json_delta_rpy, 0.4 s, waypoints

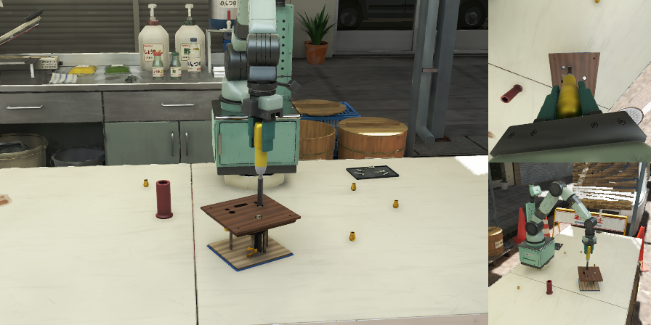R 459 -36 265, 0 0 -100, 82 57 0, 35. Camera 1838 -210 707, -94 9 -33, 9 100 1

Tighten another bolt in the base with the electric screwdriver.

{"arm": {"position": {"x": 23.9, "y": -11.6, "z": 17.4}, "rotation": {"roll": 0.0, "pitch": -0.1, "yaw": 0.0}, "grip": 0.26}}
